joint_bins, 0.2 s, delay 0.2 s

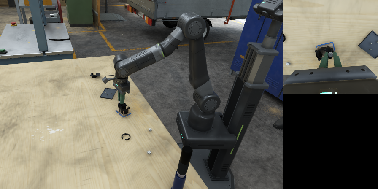R joints -6 30 87 0 63 159, 533 -14 829, 0 0 -100, 45 -89 0, 16. Torso joints 280. Base. Camera 513 942 1488, -8 -84 -54, -100 5 6

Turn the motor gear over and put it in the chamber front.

128 129 128 128 127 128 19 128 128 128 128
